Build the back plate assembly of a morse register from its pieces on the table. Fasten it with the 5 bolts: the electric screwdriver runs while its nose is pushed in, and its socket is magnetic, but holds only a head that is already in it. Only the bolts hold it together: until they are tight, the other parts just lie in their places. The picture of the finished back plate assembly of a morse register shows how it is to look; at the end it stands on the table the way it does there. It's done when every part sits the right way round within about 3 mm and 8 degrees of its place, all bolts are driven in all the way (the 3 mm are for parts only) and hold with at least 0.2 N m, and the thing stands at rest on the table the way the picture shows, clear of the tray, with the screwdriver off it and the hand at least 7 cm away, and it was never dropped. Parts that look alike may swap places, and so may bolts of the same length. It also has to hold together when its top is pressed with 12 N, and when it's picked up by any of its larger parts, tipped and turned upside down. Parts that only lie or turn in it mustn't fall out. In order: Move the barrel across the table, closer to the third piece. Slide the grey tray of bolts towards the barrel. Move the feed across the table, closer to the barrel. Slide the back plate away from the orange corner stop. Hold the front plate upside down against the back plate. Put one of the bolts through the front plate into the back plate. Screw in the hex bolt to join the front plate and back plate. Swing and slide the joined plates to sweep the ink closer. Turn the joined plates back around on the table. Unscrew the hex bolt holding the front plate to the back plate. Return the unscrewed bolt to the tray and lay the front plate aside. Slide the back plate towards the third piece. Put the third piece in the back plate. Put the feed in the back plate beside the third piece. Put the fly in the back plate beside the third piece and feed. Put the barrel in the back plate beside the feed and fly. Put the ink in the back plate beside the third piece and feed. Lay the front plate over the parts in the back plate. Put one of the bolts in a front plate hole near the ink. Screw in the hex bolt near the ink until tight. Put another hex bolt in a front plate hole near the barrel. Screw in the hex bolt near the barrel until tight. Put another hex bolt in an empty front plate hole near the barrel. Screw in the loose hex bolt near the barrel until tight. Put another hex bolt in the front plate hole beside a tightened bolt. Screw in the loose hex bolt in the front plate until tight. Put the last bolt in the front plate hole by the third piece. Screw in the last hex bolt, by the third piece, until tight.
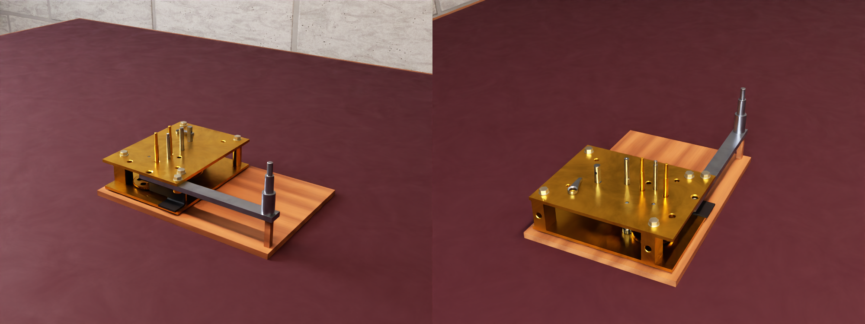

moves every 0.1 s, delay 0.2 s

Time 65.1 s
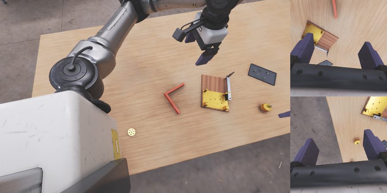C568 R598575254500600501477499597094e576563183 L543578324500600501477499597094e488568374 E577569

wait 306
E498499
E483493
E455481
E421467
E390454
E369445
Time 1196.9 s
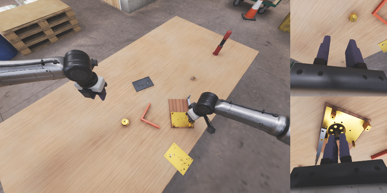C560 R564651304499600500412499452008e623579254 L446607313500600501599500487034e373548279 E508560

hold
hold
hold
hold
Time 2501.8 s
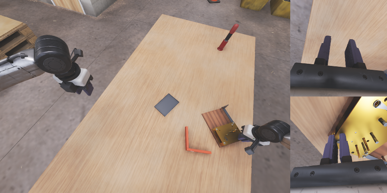C562 R630662273499600501417499556007e649574206 L437597308500600501599500485032e368560267 E502562

hold
hold
hold
hold
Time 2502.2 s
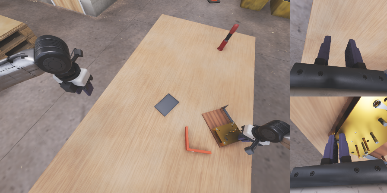C562 R630662273499600501417499556007e649574206 L437597308500600501599500485032e368560267 E502562

hold
hold
hold
hold
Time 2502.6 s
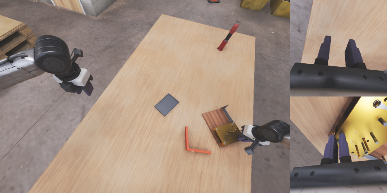C562 R630662273499600501417499556007e649574206 L437597308500600501599500485032e368560267 E502562

R500503500
R500505500
R500508500
R500511500
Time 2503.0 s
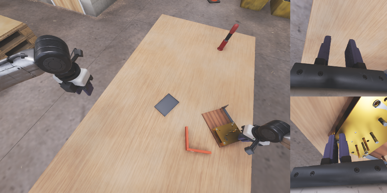C562 R630662273499600501417499556007e649574206 L437597308500600501599500485032e368560267 E502562

R500513500
R500515500500501500500
R500516500500507500500
R500516500500514500500
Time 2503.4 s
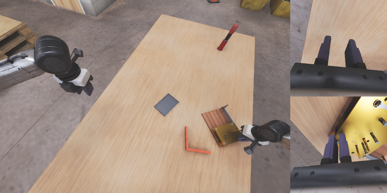C562 R630662273499600500417499556007e649575206 L437597308500600501599500485032e368560267 E502562

R500515500500518499500
R500516500500520499500
R500516499501520500500
R499516499501520500500
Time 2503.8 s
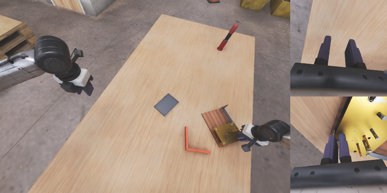C562 R630662274499600500427499569007e649575206 L437597308500600501599500485032e368560267 E502562

R499516499500520500500
R499516499500520499500
R498517499500520500500
R498517499500520500500
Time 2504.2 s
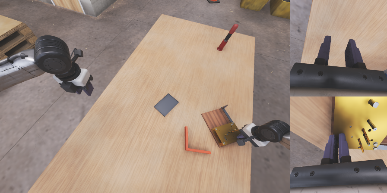C562 R630662274499600501450499586006e649575206 L437597308500600501599500485032e368560267 E502562

R498517499500520500500
R498517499500520500500
R497517499500520500500
R497517500500520500500
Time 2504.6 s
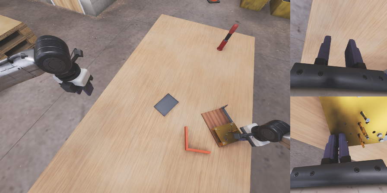C562 R630662274500600501475499597006e649575206 L437597308500600501599500485032e368560267 E502562

R497517500501520500500
R497517500501520500500
R496517500500520500500
R496516500500521500500
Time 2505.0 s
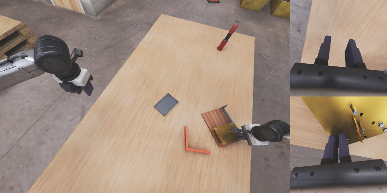C562 R631662274500600501502499600007e649575206 L437597308500600500599500485032e368560267 E502562

R496516501501521500500
R496517501501520500500
R496517502500520500500
R496517502500519500500
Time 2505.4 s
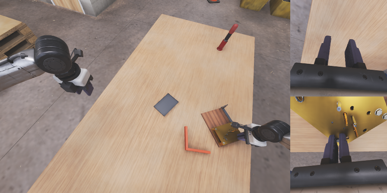C562 R631662273500600501530499595007e649575206 L437597308500600500599500485032e368560267 E502562

R496517502501513500500
R496517502501506500500
hold
hold
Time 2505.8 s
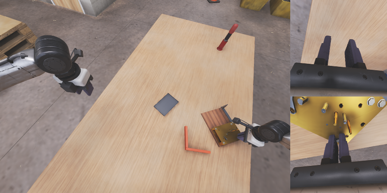C562 R631662273500600500552500586006e649575206 L437597308500600500599500485032e368560267 E502562

hold
hold
hold
hold
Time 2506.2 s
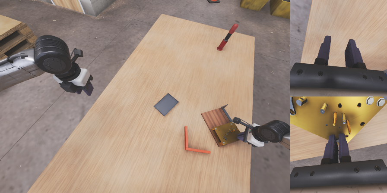C562 R631662273500600500553500585006e649575206 L437597308500600500599500485032e368560267 E502562

hold
hold
hold
hold
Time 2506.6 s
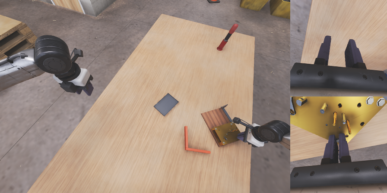C562 R631662273500600500553500585006e649575206 L437597308500600500599500485032e368560267 E502562

hold
hold
hold
hold
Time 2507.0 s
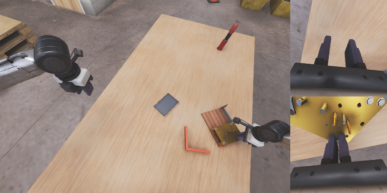C562 R631662273500600500553500585006e649575206 L437597308500600500599500485032e368560267 E502562

hold
hold
hold
R496515502
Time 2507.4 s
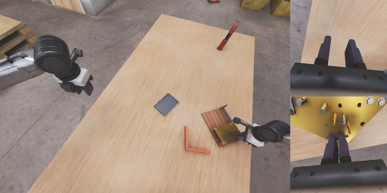C562 R631662273500600500553500585006e649575206 L437597308500600500599500485032e368560267 E502562

R497512502
R497509502
R496506502501501500515
R496504502501501500506
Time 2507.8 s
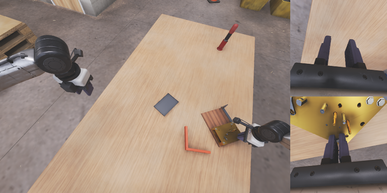C562 R631662273500600500553500585006e649574206 L437597308500600500599500485032e368560267 E502562

R496502502
R497501502
R499498500
hold
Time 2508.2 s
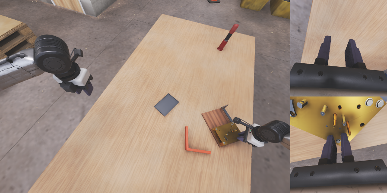C562 R631662273500600501554499584018e649574205 L437596308500600501599500485032e368560267 E502562

R501499500
hold
hold
hold
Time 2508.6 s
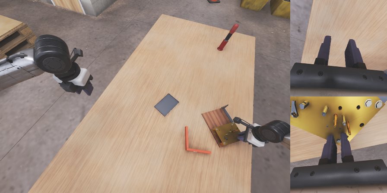C562 R630662273500600501554499584012e649574205 L437596308500600501599500485032e368560267 E502562

hold
hold
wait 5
R500498500500500500520
R500493500
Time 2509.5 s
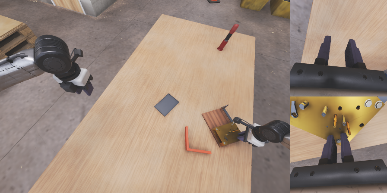C562 R630662274500600501554499584012e649574205 L437597308500600501599500485032e368560267 E502562

R500487500
R500482501
R499480501
R499481501
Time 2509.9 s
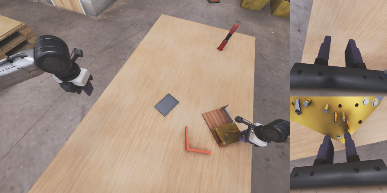C562 R630658273500600501554499584030e649571205 L437597308500600501599500485032e368560267 E502562

R500485500
hold
hold
hold
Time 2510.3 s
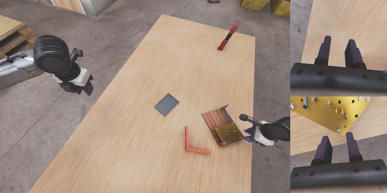C562 R630650274501600501554499584032e650564205 L437597308500600501599500485032e368560267 E502562

hold
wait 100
R500498500
R500493500
R500489500
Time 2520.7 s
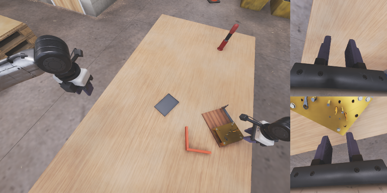C562 R630651274500600501554499584032e650563205 L437597308500600501599500485032e368560267 E502562

R500489500
R500491500
hold
hold
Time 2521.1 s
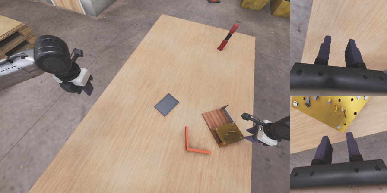C562 R630647274501600501554499584032e649560205 L437597308500600501599500485032e368560267 E502562

hold
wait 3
B500500497
B500500488
B500500474
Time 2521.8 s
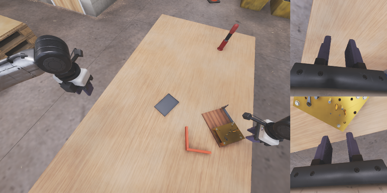C562 R630646274500600501554499584032e649559205 L437597308500600501599500485032e368560267 E502562

B500500459
B500500447
B500500437
B500500431
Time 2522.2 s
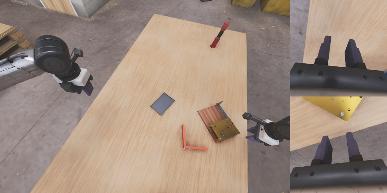C562 R630646274500600501554499584032e650559205 L437597308500600501599500485032e368560267 E502562

B500500427
B500500426
B500500429
B500500435
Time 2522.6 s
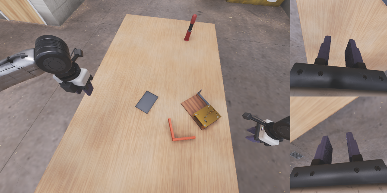C562 R630646274500600501554499584032e649558205 L437597308500600500599500485032e368560267 E502562

B500500444
B500500455
B500500468
B500500483
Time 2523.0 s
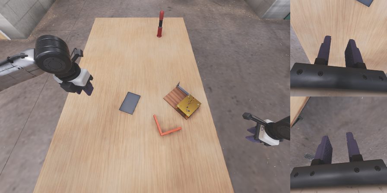C562 R630646274500600501554499584032e649558205 L437597308500600500599500485032e368560267 E502562

hold
hold
hold
hold
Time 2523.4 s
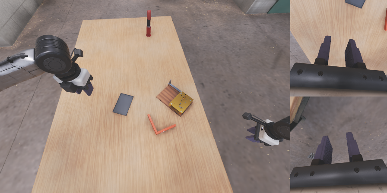C562 R630646274500600501554499584032e649558205 L437597308500600500599500485032e368560267 E502562

hold
hold
hold
hold
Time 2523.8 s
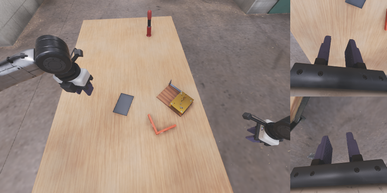C562 R630646274500600501554499584032e649559205 L437597308500600501599500485032e368560267 E502562

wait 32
R499496501501499500500
R496488503502497499500
R493481506505495497540
R489477510509491496540
R485480514513486495540
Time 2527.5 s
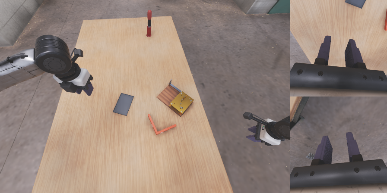C562 R629643274502600503551496586032e649557205 L437597308500600501599500485032e368560267 E502562

R480489518517482495540
R477496521519480495540
R477498522520480495540
R477498522520480496540
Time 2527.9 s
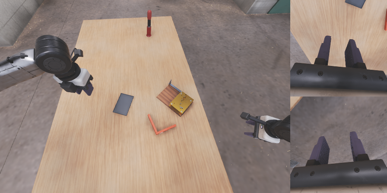C562 R622636281506597525530474592050e649551204 L437597308500600501599500485032e368560267 E502562

R476497520521480498500
R474497519521479500500
R474497519521479502500
R476498519521480503500
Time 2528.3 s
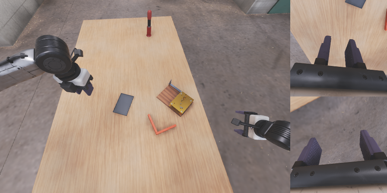C562 R611635290498584554501446584086e649555204 L437597308500600501599500485032e368560267 E502562

R476498518521480504500
R477498516519481505500
R480498514515484506500
R483497513513486506500
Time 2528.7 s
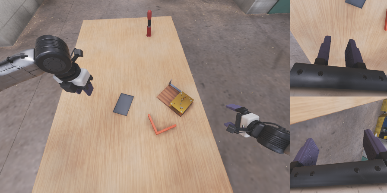C562 R601634297475564573482423561094e650562204 L437597308500600501599500485032e368560267 E502562

R485497512511488505500
R487499509508490505500
R490500506506493504500
R492500504506494504500
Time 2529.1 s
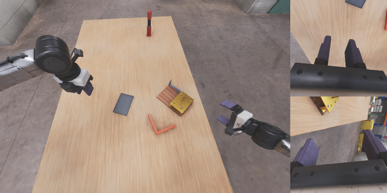C562 R593632303455547576478412542094e650570205 L437597308500600501599500485032e368560267 E502562

R492499504506494504500
R492499505506494504500
R491498507506493504500
R486500510509490505500
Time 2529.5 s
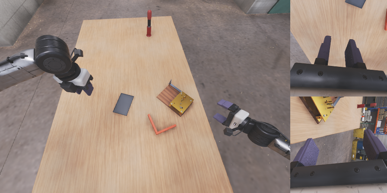C562 R590632304445538575480408533094e649578205 L437597308500600501599500485032e368560267 E502562

R479502513512486507500e490539510
R477512513509489506500e489536516
R481521512504495503500
R488527508501499501500e490523511
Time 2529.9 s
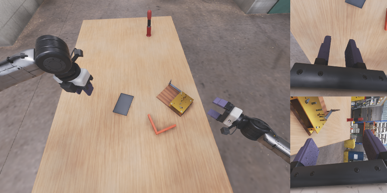C562 R583633309431523569484403517094e646591207 L437597308500600501599500485032e368560267 E502562

R494529503
R498529500
R500529499
R501525499
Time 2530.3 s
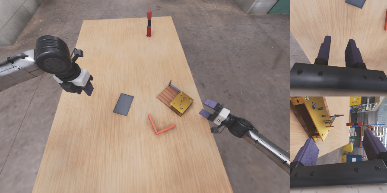C562 R578645312429520568485402514094e641602212 L437597308500600501599500485032e368560267 E502562

R501520499
R501511500
R501504500
hold
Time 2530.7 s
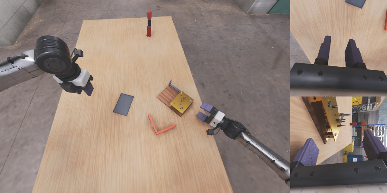C562 R578655311429520568486402515094e638609212 L437597308500600501599500485032e368560267 E502562

hold
hold
hold
hold
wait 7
